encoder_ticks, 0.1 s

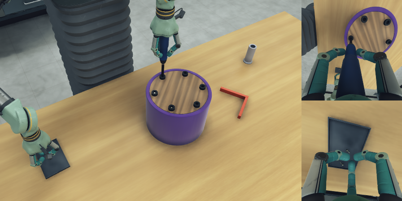R joints 61 52 -99 74 -118 65 -66, 473 -414 28, 0 0 -100, -26 -97 0, 11, tips 0 -14 132, 12 7 133, -12 7 132. L joints 94 29 -93 104 -120 105 86, 481 104 328, 1 -2 -100, 71 71 0, 26, tips 0 22 147, 21 -15 147, -14 -7 146. Torso joints 485. Base. Camera 1130 -340 973, -56 34 -76, 51 86 0
2746,2639,927,2888,708,2787,1293,11,0,-14,132,12,7,133,-12,7,132,3120,2381,986,3230,681,3242,3032,26,0,22,147,21,-15,147,-14,-7,146,485,0,0,2048

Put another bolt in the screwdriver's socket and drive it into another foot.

2746,2638,927,2887,708,2788,1293,11,0,-14,132,12,7,132,-12,7,132,3103,2386,981,3235,671,3229,3040,35,0,27,147,26,-17,147,-21,-11,146,485,0,0,2048
